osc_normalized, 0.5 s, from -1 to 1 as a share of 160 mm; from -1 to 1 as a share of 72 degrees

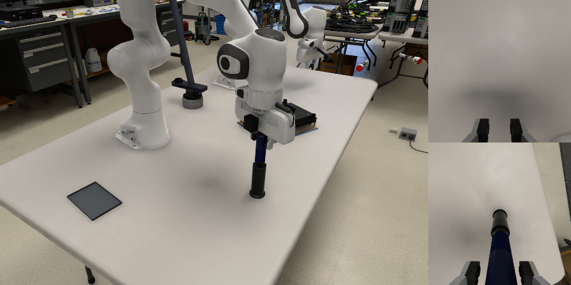R 555 -430 948, 0 0 -100, 91 -40 1, 46. L 401 501 891, 0 1 -100, -34 -94 -1, 24. Camera 842 -1113 1375, -47 72 -51, 84 54 -1

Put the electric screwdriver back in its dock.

[-0.001, 0.002, 0.316, 0.000, 0.000, 0.000, -0.14, 0.000, 0.000, 0.000, 0.000, 0.000, 0.000, 0.39]
